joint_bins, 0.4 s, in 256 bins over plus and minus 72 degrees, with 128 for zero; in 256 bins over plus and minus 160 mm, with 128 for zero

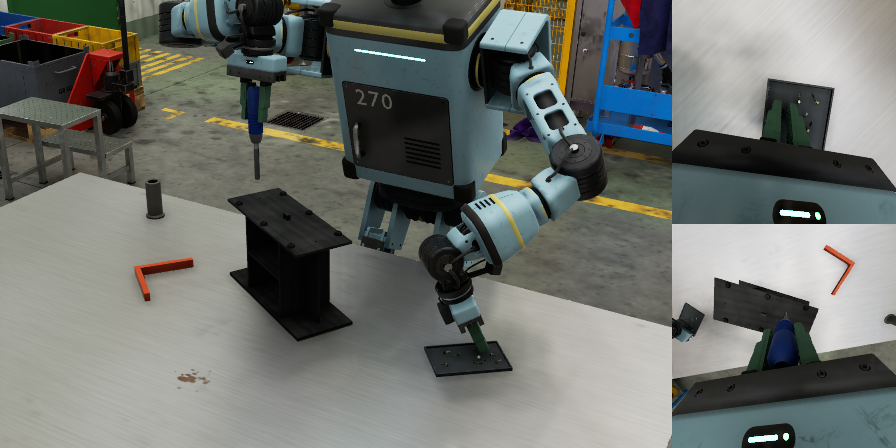R joints 118 35 -78 108 97 -102 74, 443 -141 403, 14 0 -99, 0 -100 0, 29. L joints 83 45 -99 87 70 -88 172, 421 362 22, -24 35 -90, 83 56 0, 9. Torso joints 480. Base. Camera 1841 858 966, -78 -45 -42, -50 86 1

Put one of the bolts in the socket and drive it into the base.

128 128 128 128 128 128 128 1 127 127 128 127 128 129 128 22 128 128 128 128
